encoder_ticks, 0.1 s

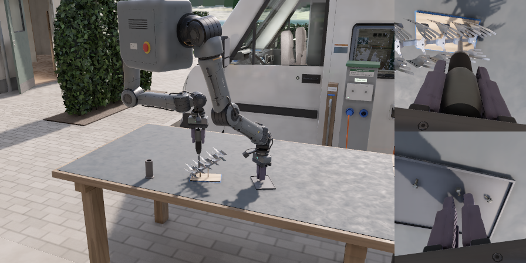R joints 9 7 -9 57 -19 -63 40, 426 -242 25, -1 0 -100, 28 96 0, 11. L joints 0 14 -68 108 44 -97 63, 229 4 206, 0 0 -100, -62 78 0, 37. Torso joints 665. Base. Camera -932 -1284 820, 63 71 -31, 74 -67 -1
2146,2127,1951,2694,1836,1329,2506,11,2048,2205,1272,3273,2554,945,2768,37,665,0,0,2048

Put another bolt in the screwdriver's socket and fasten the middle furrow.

2146,2126,1951,2693,1836,1329,2506,11,2050,2207,1271,3278,2554,942,2769,0,665,0,0,2048
